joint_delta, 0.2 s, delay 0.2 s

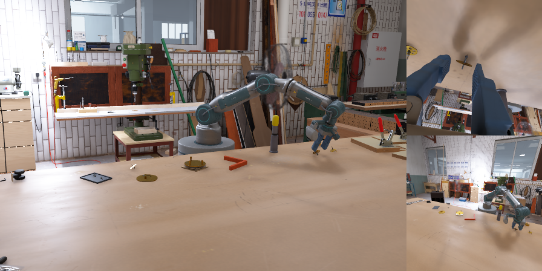R joints -33 56 56 14 93 -151, 517 391 43, -47 -2 -88, 3 -100 1, 48. Torso joints 5. Base. Camera 2068 -943 534, -89 40 -22, 41 91 1

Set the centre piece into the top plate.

R497503517500481496500 B500500500
